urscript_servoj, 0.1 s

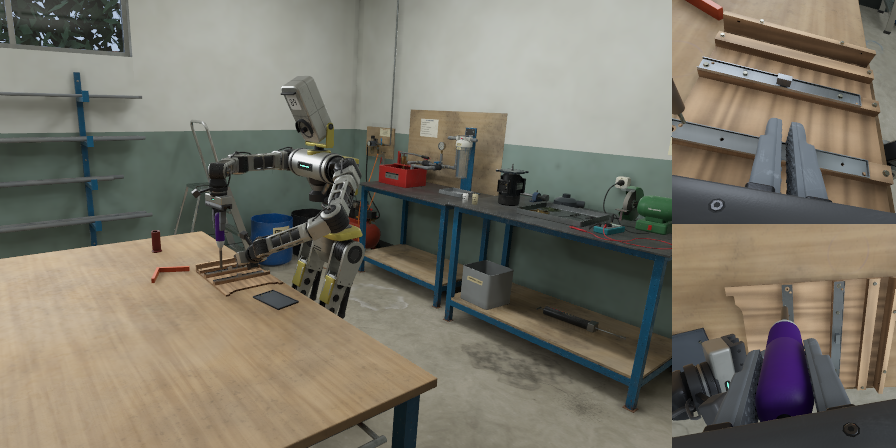R joints 90 -7 -88 49 -92 91 45, 526 58 242, 1 0 -100, 18 -98 0, 33. L joints 57 43 -90 84 -47 38 -88, 442 63 76, 2 -84 -54, -100 -2 0, 6. Torso joints 446. Base. Camera 1187 1720 708, -57 -78 -25, -81 58 3
servoj([1.5748, -0.1189, -1.5294, 0.8479, -1.6033, 1.5959, 0.7906]) # right
rq_move(178) # right
servoj([0.9935, 0.7546, -1.5654, 1.4708, -0.8130, 0.6664, -1.5324]) # left
rq_move(241) # left
set_torso([0.446])
set_base([0.000, 0.000, 0.0000])

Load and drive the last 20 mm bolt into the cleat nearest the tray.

servoj([1.5600, -0.1475, -1.5398, 0.7478, -1.6147, 1.5740, 0.7195]) # right
rq_move(200) # right
servoj([1.0564, 0.7064, -1.6375, 1.4487, -0.8883, 0.6549, -1.4375]) # left
rq_move(234) # left
set_base([0.000, 0.000, -0.0002])
